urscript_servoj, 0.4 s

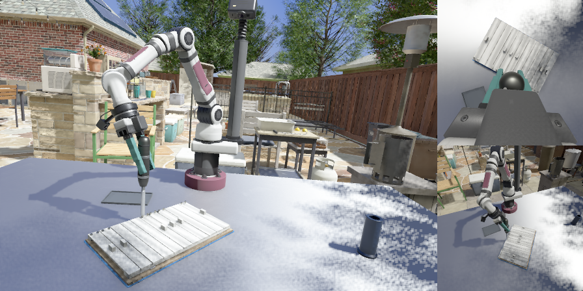R joints 36 29 99 7 75 -144, 366 -141 169, 13 41 -90, 95 -30 0, 31. Camera 1064 57 396, -98 -1 -21, -3 100 7
servoj([0.6284, 0.5123, 1.7234, 0.1203, 1.3044, -2.5219])
rq_move(156)

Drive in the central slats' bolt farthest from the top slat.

servoj([0.6289, 0.5349, 1.7366, 0.1422, 1.2643, -2.5262])
rq_move(255)
